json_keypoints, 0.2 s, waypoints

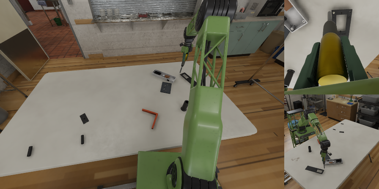R 986 -189 193, -10 -9 -99, 67 -74 0, 34. Base. Head 2 48. Camera 19 197 747, 67 2 -74, 3 -100 0
{"arm": {"points": [997.3, -178.0, 311.6, 967.2, -168.4, 192.7, 1003.9, -208.7, 192.6]}, "base": [0.0, 0.0, 0.000], "head": [0.034, 0.836]}

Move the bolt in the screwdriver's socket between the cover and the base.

{"arm": {"points": [998.3, -177.1, 313.6, 979.8, -180.1, 194.7, 993.2, -194.9, 194.6]}}
